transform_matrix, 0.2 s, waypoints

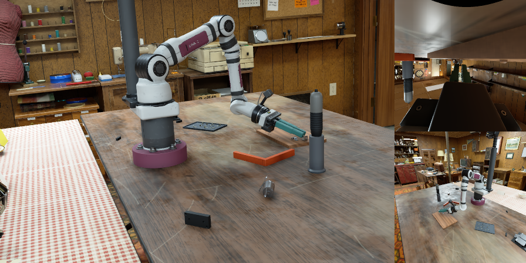R 462 -67 33, 56 -75 -34, 81 59 5, 6. Camera -315 -1402 450, 29 92 -25, 95 -32 -7
matrix: -0.165 0.809 0.565 0.462 0.300 0.586 -0.753 -0.067 -0.940 0.045 -0.339 0.033; gripper: 0.006

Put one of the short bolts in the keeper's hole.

matrix: -0.169 0.809 0.563 0.460 0.304 0.586 -0.751 -0.068 -0.938 0.044 -0.345 0.035; gripper: 0.004
